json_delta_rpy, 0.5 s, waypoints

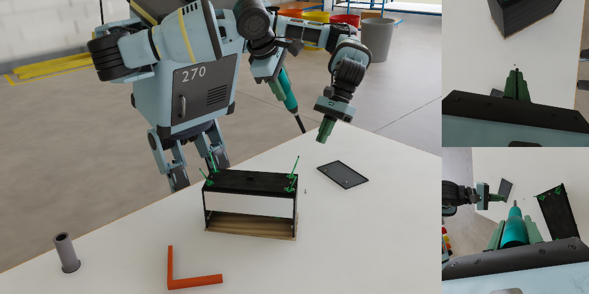R 527 -59 394, -1 47 -88, 42 -80 -43, 36. L 502 129 178, -1 -52 -86, -100 5 -2, 2. Base. Camera 1143 -685 716, -72 50 -48, 60 80 -7

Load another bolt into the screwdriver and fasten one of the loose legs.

{"right": {"position": {"x": -26.4, "y": 24.8, "z": -24.0}, "rotation": {"roll": 10.3, "pitch": 0.1, "yaw": -0.1}, "grip": 0.00}, "left": {"position": {"x": -2.0, "y": -26.0, "z": 40.0}, "rotation": {"roll": -8.8, "pitch": 1.7, "yaw": 1.7}, "grip": 0.00}, "base": {"forward": -0.2, "left": -0.3, "turn_left": 0.0}}
